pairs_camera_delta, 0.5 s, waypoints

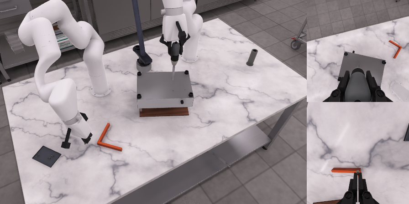R -310 165 1091, 18 66 73, -90 -18 39, 2. L 97 -231 1047, 9 86 50, -97 19 -17, 36. Camera 1049, 0 -66 -75

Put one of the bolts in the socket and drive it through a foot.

R: position x=+84 y=-33 z=-8 rotation rx=-15.3 ry=-10.9 rz=-26.8 grip=-2 | L: position x=+0 y=-1 z=-1 rotation rx=-0.1 ry=+0.0 rz=+0.0 grip=-10
